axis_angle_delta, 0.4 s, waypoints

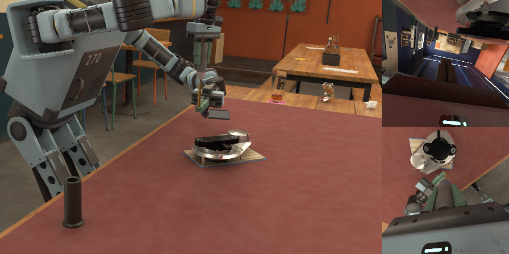R 501 -34 320, 1 -1 -100, -51 -86 1, 31. L 502 -23 155, -1 -99 -17, 100 -1 0, 2. Base. Camera 907 -1447 532, -28 92 -29, 95 31 6

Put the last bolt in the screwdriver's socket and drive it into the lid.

right position: 0.0 0.0 0.0; rotation: 0.92 -0.39 -0.03 0.3; gripper: 2.1
left rotation: -0.99 -0.13 -0.07 0.2; gripper: 1.7
base: 0.0 0.0 0.0
